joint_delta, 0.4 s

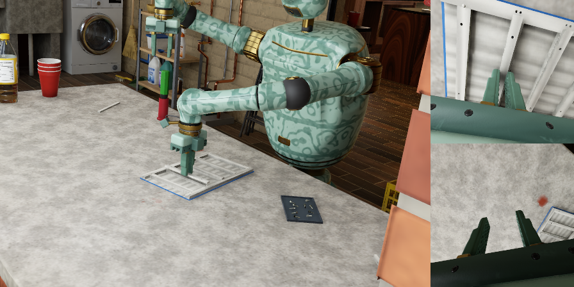R joints 130 63 -90 103 -128 142 -57, 474 -342 1062, 0 0 -100, -70 71 0, 43. L joints 100 6 -103 57 -113 92 -54, 619 48 791, 0 0 -100, -97 -22 0, 10. Torso joints 213. Base. Camera 1510 1231 1415, -60 -72 -34, -78 62 9

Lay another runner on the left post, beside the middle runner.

R500499500499500500500500 L490499498493498491500490 B500500500
